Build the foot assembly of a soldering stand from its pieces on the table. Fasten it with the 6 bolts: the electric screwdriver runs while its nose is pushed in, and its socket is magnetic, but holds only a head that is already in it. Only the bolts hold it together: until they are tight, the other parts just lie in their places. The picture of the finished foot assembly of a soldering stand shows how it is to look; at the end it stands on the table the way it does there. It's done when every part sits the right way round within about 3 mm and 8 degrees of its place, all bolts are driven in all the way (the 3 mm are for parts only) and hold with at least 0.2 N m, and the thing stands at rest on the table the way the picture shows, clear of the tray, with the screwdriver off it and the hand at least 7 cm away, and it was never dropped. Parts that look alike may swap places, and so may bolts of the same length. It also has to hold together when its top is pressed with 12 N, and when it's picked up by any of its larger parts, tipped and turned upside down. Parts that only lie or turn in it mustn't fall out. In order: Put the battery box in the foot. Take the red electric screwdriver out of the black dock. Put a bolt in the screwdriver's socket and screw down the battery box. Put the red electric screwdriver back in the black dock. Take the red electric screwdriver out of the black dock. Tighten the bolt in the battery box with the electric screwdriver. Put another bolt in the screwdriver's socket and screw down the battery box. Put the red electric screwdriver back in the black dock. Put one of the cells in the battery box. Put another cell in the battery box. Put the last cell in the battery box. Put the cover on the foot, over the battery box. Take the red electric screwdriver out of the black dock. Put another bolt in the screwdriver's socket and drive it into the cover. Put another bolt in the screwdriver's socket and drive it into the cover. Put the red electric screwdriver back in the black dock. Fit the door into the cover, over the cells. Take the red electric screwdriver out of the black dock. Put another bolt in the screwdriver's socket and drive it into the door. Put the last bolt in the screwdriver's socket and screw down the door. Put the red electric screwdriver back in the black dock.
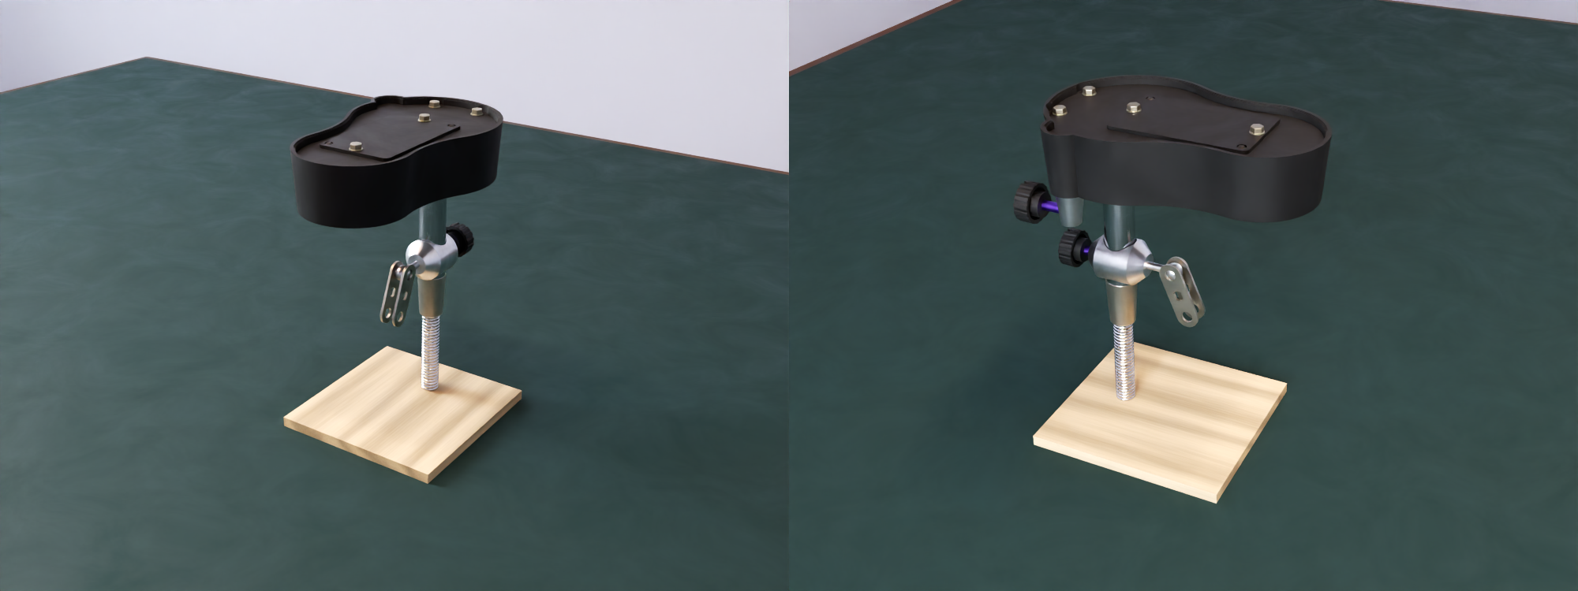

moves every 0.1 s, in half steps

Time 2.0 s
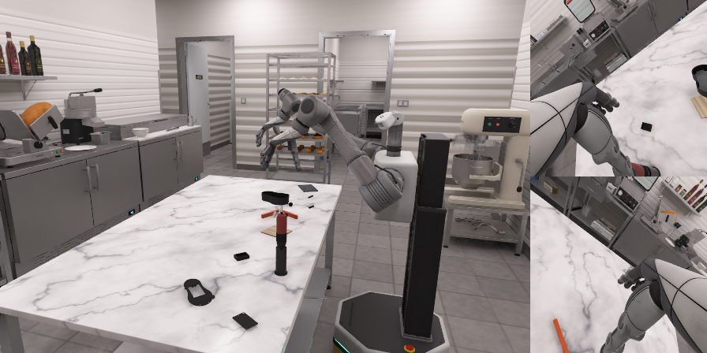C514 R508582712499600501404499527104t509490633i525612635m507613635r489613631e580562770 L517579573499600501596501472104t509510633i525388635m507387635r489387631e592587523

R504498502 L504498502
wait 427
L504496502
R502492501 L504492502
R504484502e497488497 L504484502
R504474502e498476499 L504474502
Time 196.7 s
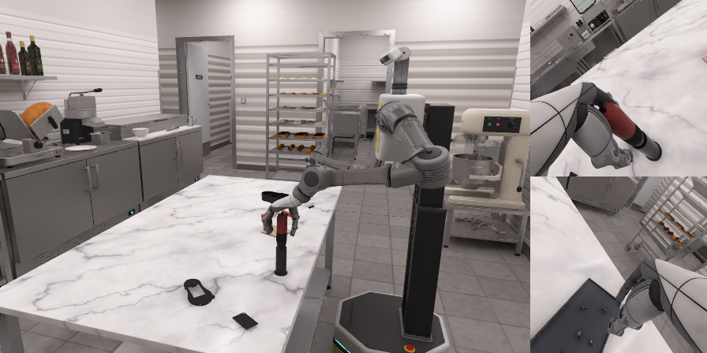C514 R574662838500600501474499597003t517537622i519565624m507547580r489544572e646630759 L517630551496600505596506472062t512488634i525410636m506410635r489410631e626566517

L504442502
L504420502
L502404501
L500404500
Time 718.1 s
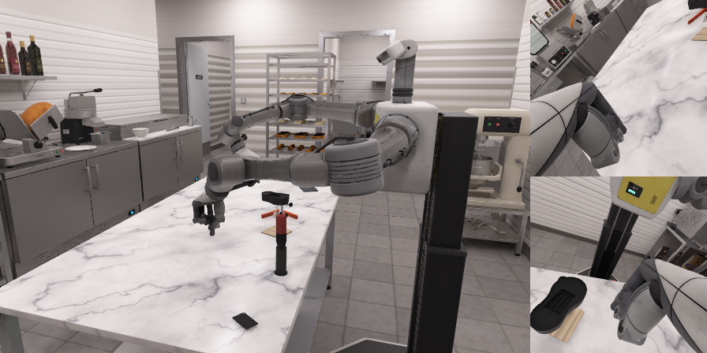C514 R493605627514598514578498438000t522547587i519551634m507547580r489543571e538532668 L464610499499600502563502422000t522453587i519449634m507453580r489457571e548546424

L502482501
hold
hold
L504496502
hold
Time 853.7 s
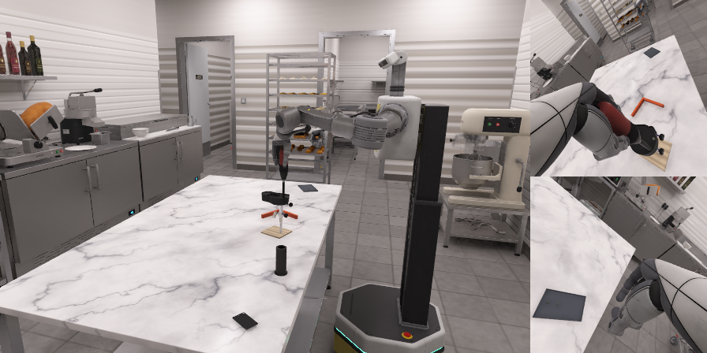C514 R586606849499600501402499521003t517537622i519565623m507547580r489543572e693582831 L521589635502600506524505403028t516468633i525423635m507425635r489428631e587545547

Lt501461482
Lt501461482i498529490
Lt501461482
Lt501461482
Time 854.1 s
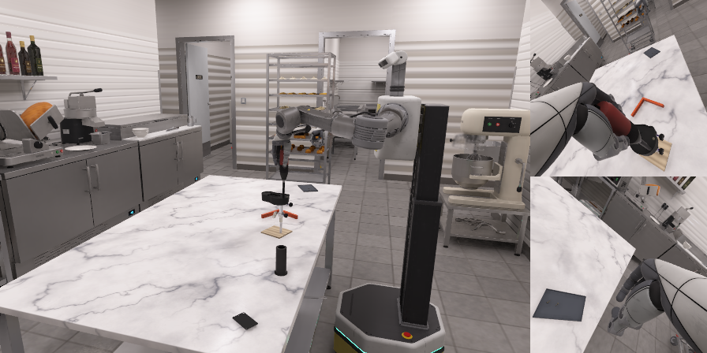C514 R586606849499600501402499521003t517537622i519565623m507547580r489543572e693582831 L521589635502600506524505403028t516468633i527423635m507425635r489428631e587545547

Lt501461482i496528490
Lt501461482
R503498499 L503504499t501461482
Lt501461482
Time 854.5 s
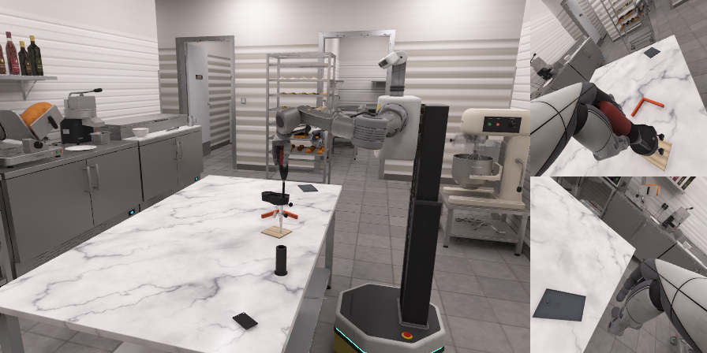C514 R586606849499600501402499521003t517537622i519565623m507547580r489543572e693582831 L521589635502600506524505403028t516468633i527423635m507425635r489428631e587545547

Lt501461482
L503504499t501462482
Lt501462482
Lt501462482
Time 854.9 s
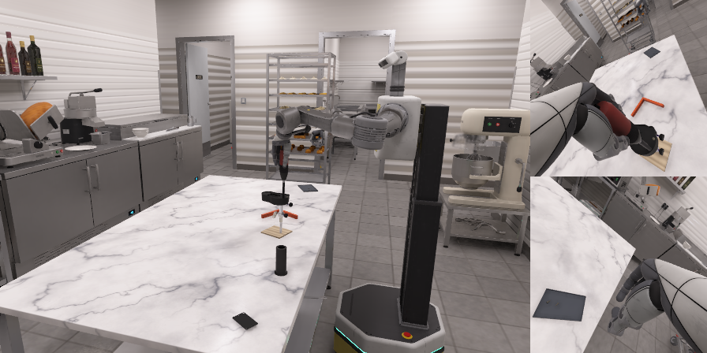C514 R586606849499600501402499521003t517537622i519565623m507547580r489543572e693582831 L521590635502600506524505403028t516468633i527423635m507425635r489428631e587545548

L503506497t501462482
Lt501462482
Lt502462482
L501504498t502462482
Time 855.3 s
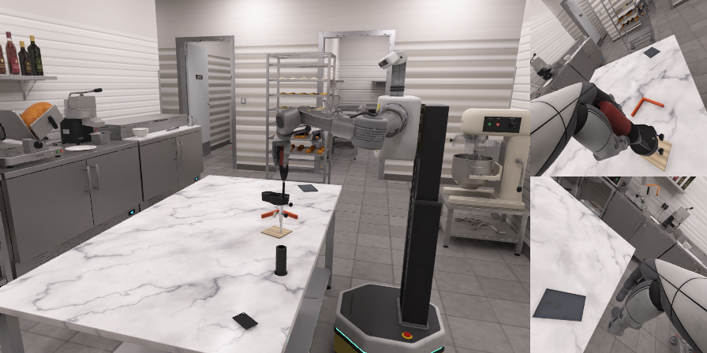C514 R586606849499600501402499521003t517537622i519565623m507547580r489543572e693582831 L521590635502600506524505403028t516468633i527423635m507425635r489428631e587545547

Lt502462482
Lt502462482
Lt502462482
L503504497t502462482
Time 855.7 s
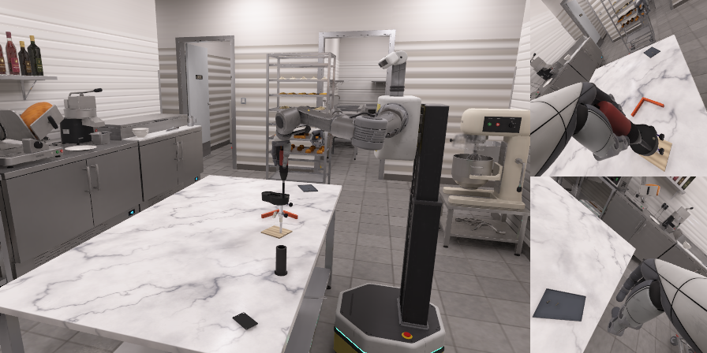C514 R586606849499600501402499521003t517537622i519565623m507547580r489543572e693582831 L521590635502600506524505403028t516468633i527423635m507425635r489428631e587545548

Lt502462482
Lt502462482
Lt502462482
Lt502462482i496529490
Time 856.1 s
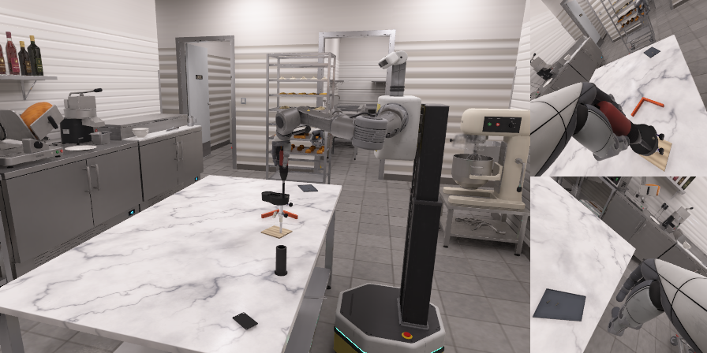C514 R586606849499600501402499521003t517537622i519565623m507547580r489543572e693582831 L521590635502600506524505403028t516468633i527423635m507425635r489428631e587545547

Lt502462482
Lt502462482
Lt502462482
Lt502462482
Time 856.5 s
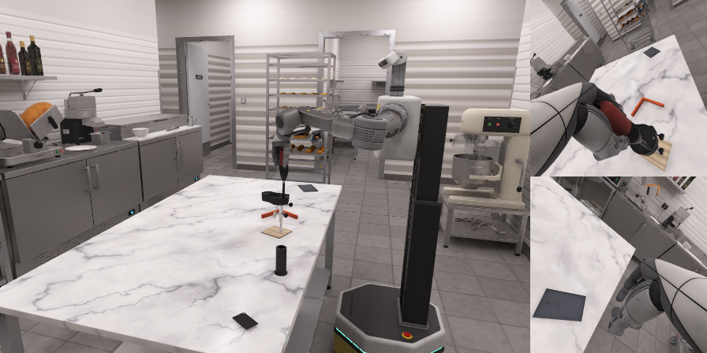C514 R586606849499600501402499521003t517537622i519565623m507547580r489543572e693582831 L521590635502600506524505403027t516468633i528423635m507425635r489428631e587545547

Lt502462482
Lt503462482m500510497
Lt503462482
Lt503462482
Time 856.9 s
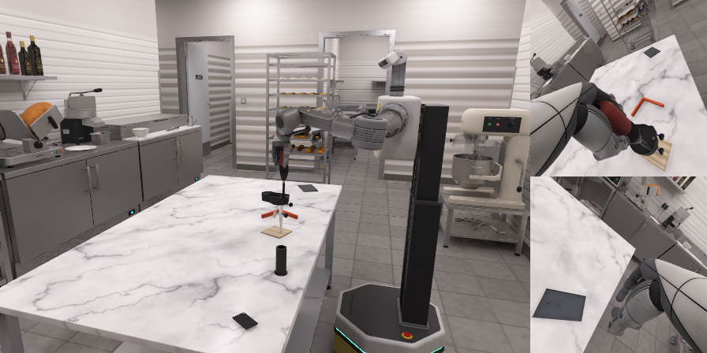C514 R586606849499600501402499521003t517537622i519565623m507547580r489543572e693582831 L521590635502600506524505403027t516468633i529423635m508425635r489428631e587545547

Lt503462482
Lt503462482
L503504497t503462482
Lt503462482i493529489
